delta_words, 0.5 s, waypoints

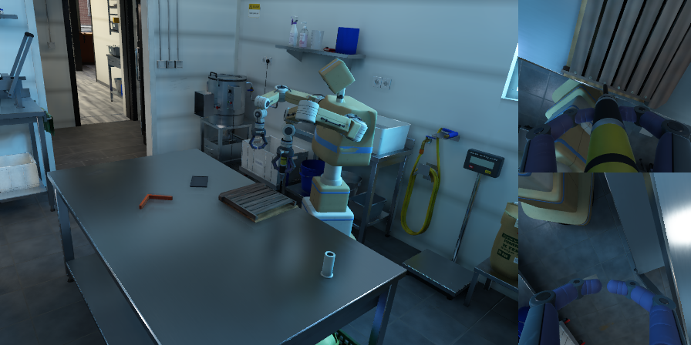R 44 772 2345, -1 100 0, -97 -1 -23, 6, tips 0 -12 130, 0 11 130. L 176 732 1868, -2 100 0, -90 -2 44, 23, tips 0 22 130, 0 -18 130. Base. Camera 894, 3 37 93, 100 -7 0

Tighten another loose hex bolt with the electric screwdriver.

R right 0 open 1t500500500i500500500 L left 9 up 5 away 8 ccw 3 close 15t500481489i500529477 B500500500
